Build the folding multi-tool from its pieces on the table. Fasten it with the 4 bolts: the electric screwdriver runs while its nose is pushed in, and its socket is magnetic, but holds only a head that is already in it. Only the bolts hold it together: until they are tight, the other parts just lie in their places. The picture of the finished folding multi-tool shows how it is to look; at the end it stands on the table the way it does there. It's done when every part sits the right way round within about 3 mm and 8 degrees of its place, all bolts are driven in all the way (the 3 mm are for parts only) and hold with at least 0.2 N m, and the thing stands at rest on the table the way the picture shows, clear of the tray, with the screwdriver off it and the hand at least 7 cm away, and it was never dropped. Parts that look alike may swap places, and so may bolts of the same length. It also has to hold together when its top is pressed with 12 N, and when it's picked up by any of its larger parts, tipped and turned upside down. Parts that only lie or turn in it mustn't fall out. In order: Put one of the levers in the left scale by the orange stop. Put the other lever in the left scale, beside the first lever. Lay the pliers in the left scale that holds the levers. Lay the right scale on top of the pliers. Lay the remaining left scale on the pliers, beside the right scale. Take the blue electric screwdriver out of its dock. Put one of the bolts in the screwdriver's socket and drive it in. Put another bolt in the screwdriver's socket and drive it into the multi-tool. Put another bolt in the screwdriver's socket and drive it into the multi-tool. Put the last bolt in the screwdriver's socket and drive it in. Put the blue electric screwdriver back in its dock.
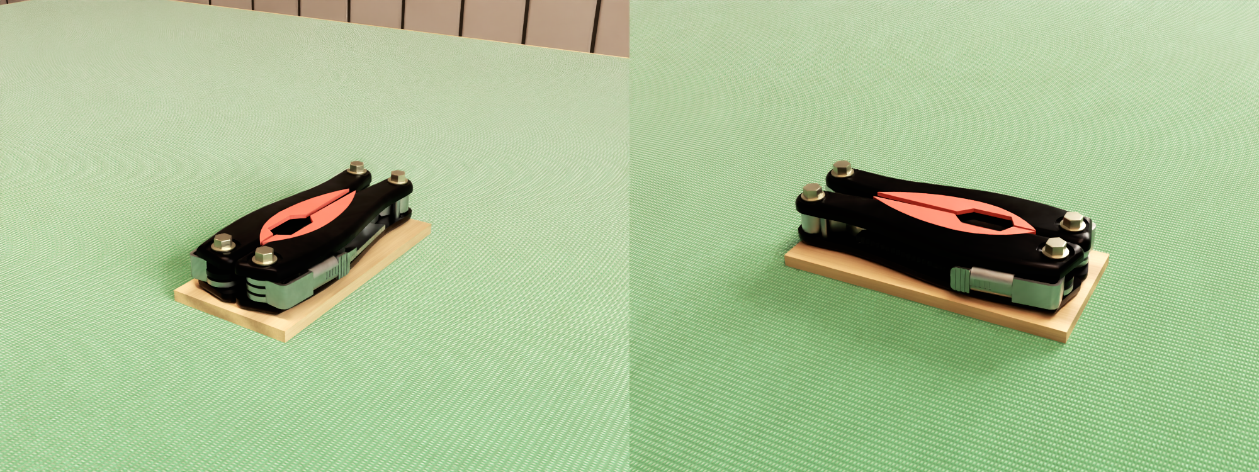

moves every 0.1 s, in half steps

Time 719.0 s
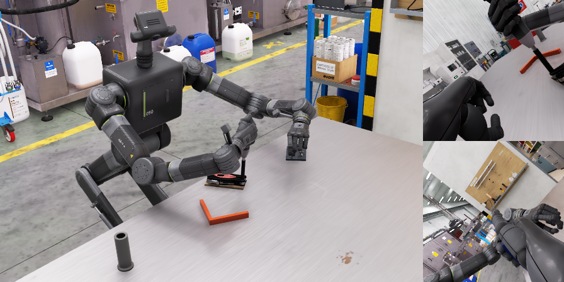C526 R515687660475489596597488523000t555600578i521542579m505539578r489538578l471550580e435721637 L561728661483585450522553582007t518469607i518437608m506457574r490460566l479461559e537718766

R528498489496516495500 L517510516497492495500
R529498486496516495500
R529498486496516495500 L498498501
R530496488496516495500
R530496488496516497500
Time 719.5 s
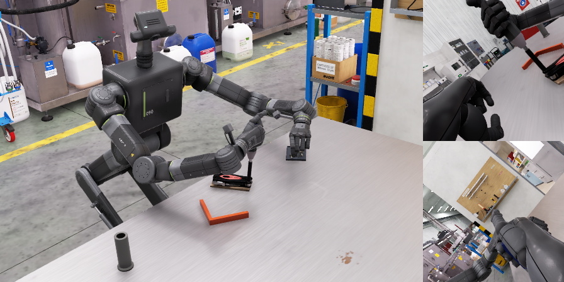C526 R523687657489489599599488509000t555600578i521542579m505539579r489538578l471550579e436720637 L563729663486585449521553582007t518469607i518437608m506457574r490460566l479461559e537718770

R532496487496516497500
R532496487496516495500
R531496490496516495500
R529496491496516497500
R531498490496516497500
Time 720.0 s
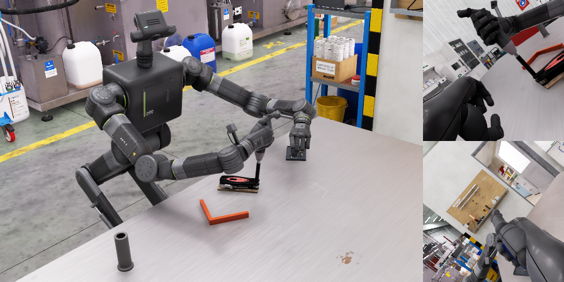C526 R532687654504490599599488495000t555600578i521542579m505539579r489537578l471550579e438719638 L563729663486585449521553582007t518469607i518437608m506457574r490460566l479461559e537718769

R531496490496516497500
R530496488496514497500
R528494489496514497500
R524494491496512497500
R522494491496512497500
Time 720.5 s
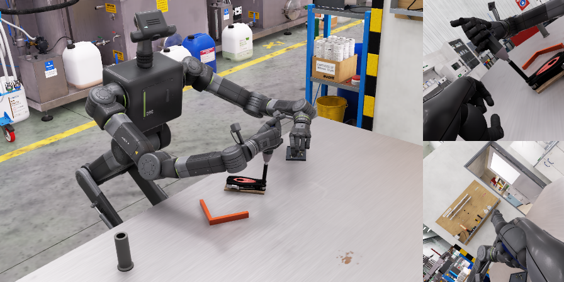C526 R540687651516490598598488483000t555600578i521542579m505539579r489537578l471550579e440717639 L563729662486585449521553582007t518469607i518437608m506457574r490460566l479461559e537718770

R520492490496512497500
R518494491496510497500
R516494492496510497500
R515496495497508499500
R512496497497506499500
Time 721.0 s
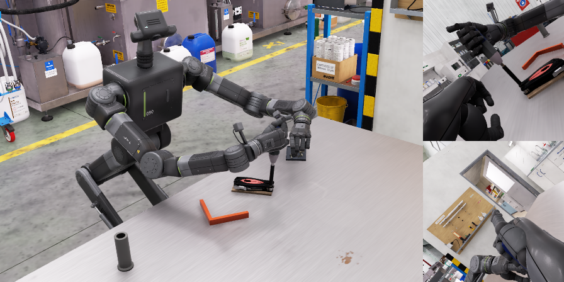C526 R546687649524490596596487474000t555600578i521542579m505539578r489537578l471550579e442716640 L563729663486585449521553582007t518469607i518437608m506457574r490460566l479461559e537718770

R508494498497504499500
R502494499
hold
hold
hold
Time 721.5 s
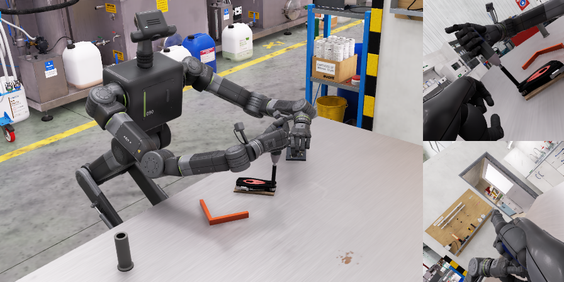C526 R547687649526490596595486473000t555600578i521542579m505539578r489538578l471550579e443716640 L563729663486585449521553582007t518469607i518437608m506457574r490460566l479461559e537718770

hold
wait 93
R496496502
R495496503
R493496503
R490498503
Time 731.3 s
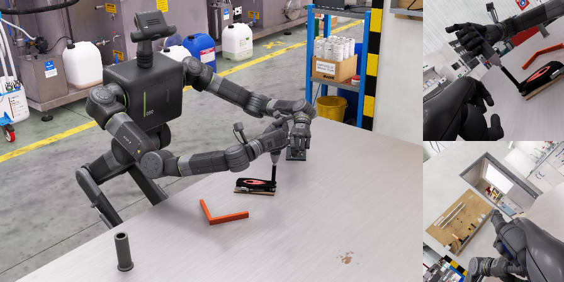C526 R546687649526490596595486473000t555600578i521542579m505539578r489538578l471550579e442716640 L563729663486585449521553582007t518469607i518437608m506457574r490460566l479461559e537718770

R490498503
R489498501499500503500
R489500501
R487500502
R488500503
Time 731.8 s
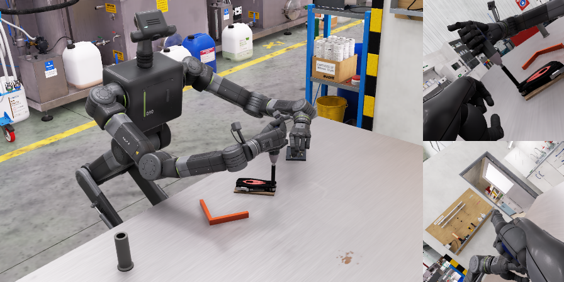C526 R544687650526491596595486473000t555600578i521542579m505539578r489538578l471550579e441718640 L563729663486585449521553582007t518469607i518437608m506457574r490460566l479461559e537718770

R489500501e492502493
hold
hold
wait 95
L496496500499500498500
R497496499 L487490504498502496500
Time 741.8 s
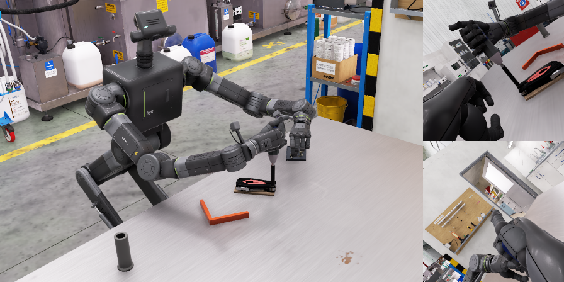C526 R544688650526492596595486473000t555600578i521542579m505539578r489538578l471550579e439718639 L563729663486585449521553582007t518469607i518437608m506457574r490460566l479461559e537718770

L474482510497502493500
L454470520496504487500
R496496502 L433462526494506483500
L414454528491508478500
L403452524491510476500
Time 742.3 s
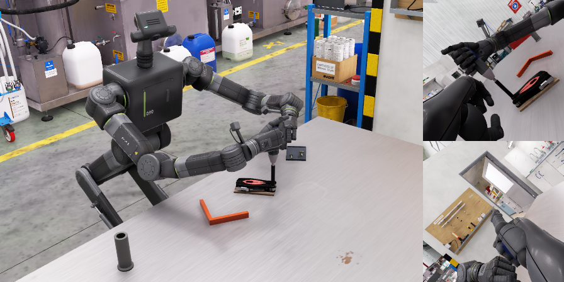C526 R544687650526491596595486473000t555600578i521542579m505539578r489538578l471550579e439718639 L550722667494583445531554578007t518469607i518437608m506457574r490460566l479461559e536719780

L396454510490510474500
L393460494490512474500
L399474471490512474500e503504483
L413490449488510475500
L433506426488510475500
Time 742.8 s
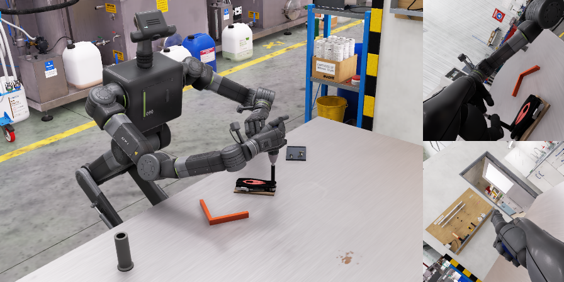C526 R544687650526491596595486473000t555600578i521542579m505539578r489538578l471550579e440718639 L527714663508578437550551570007t518469607i518437608m506457574r490460566l479461559e536719780

L455518411490510474500
L480532403490510474500
L498542403490510474500
L514552409488510475500
L521554419489508477500
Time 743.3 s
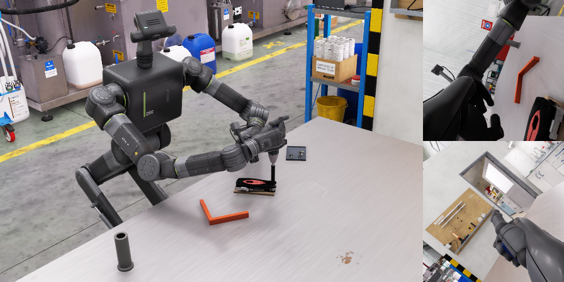C526 R544687650526491596595486473000t555600578i521542579m505539578r489538578l471550579e440718639 L523722639518569430567544560007t518469607i518437608m506457574r490460566l479461559e532724759

L523552438491506482500
L520542455494504487500
L512530474496502491500
L503516488
hold
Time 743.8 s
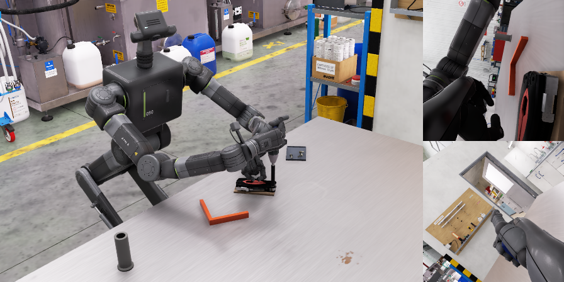C526 R544687650526491596595486473000t555600578i521542579m505539578r489538578l471550579e440718639 L527732628523563426573539556007t518469607i518437608m506457574r490460566l479461559e529727752

L500500500
hold
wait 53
L496500500
L496504500
L496510502
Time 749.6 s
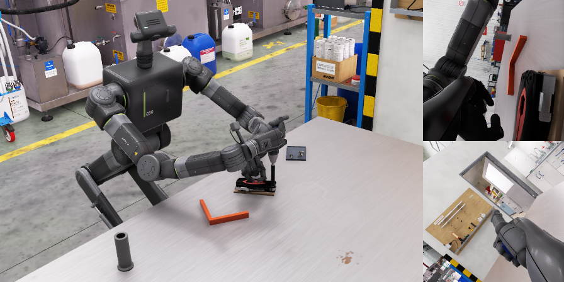C526 R544687650526491596595486473000t555600578i521542579m505539578r489538578l471550579e440718639 L527733628523563426573540556007t518469607i518437608m506457574r490460566l479461559e529727752

L498514501
L497518499
L497516499
L496512502
L498508501
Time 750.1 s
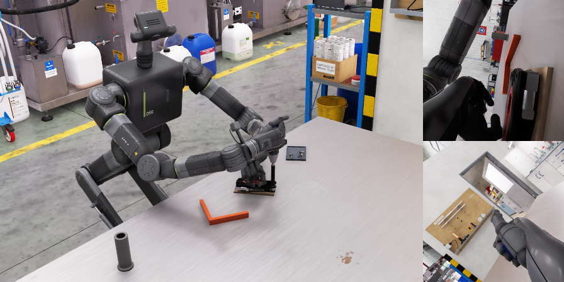C526 R544687650526491596595486473000t555600578i521542579m505539578r489538578l471550579e440718639 L527737628523563426573540556007t517469607i518437608m506457574r490460566l479461559e527729752

L496508502
Lt501500500
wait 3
Lt503501500
hold
Lt504501500
R498492501
R496488502 Lt504501501
